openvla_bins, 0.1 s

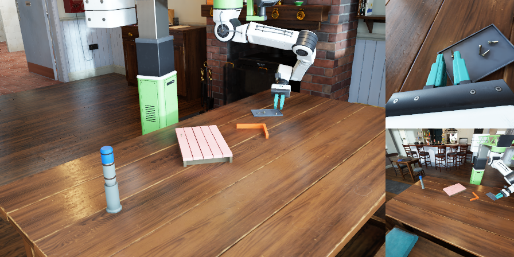R 439 -116 1876, -24 85 -47, -95 -10 31, 18. Base. Camera 625, -3 -93 -36

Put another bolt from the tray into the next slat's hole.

127 130 127 128 128 127 33 128 128 128
